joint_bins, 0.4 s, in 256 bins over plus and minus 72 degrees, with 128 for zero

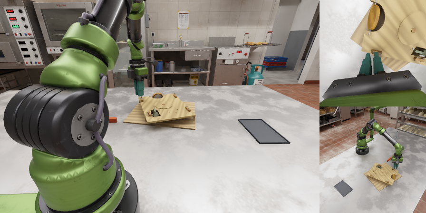R joints 21 43 24 81 -39 70 -140, 499 -44 73, 0 0 -100, -79 -61 0, 11. Camera -174 -122 314, 90 -2 -43, -3 -100 -1

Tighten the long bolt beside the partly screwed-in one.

129 128 128 129 128 127 128 29
